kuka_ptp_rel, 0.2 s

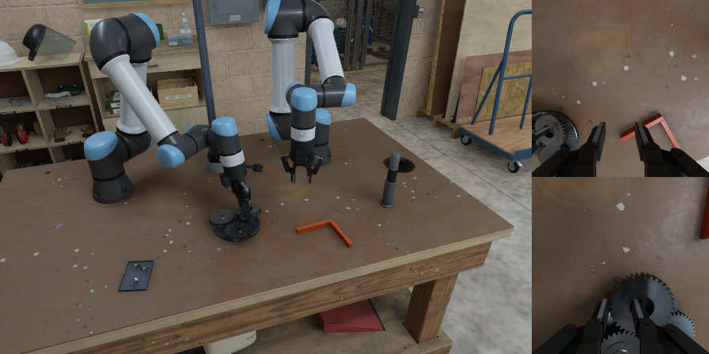R joints 41 16 124 152 90 -61, 360 20 58, 16 14 -98, 96 19 18, 31. L joints 12 -7 127 120 90 -16, 413 209 150, 0 0 -100, 47 88 0, 40. Camera 1419 -227 825, -81 25 -52, 30 95 -1

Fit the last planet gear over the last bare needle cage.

R: PTP_REL {A1 -0.06, A2 0.29, A3 -0.28, A4 -0.26, A5 -0.05, A6 0.01}
R: GRIP(21.4)
